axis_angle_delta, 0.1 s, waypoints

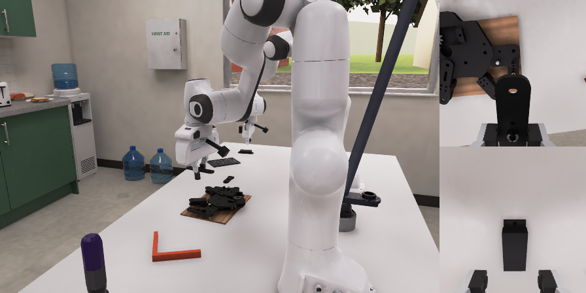R 495 -705 70, 0 0 -100, -9 100 0, 46. L 448 91 180, 0 1 -100, 20 98 1, 25. Camera 17 1080 545, 33 -91 -26, -94 -34 -1

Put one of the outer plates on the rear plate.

right position: 0.0 0.0 0.1; rotation: -0.60 -0.67 -0.44 0.4; gripper: 4.5
left position: -0.1 0.1 -6.7; rotation: -0.16 0.01 0.99 4.0; gripper: 2.0
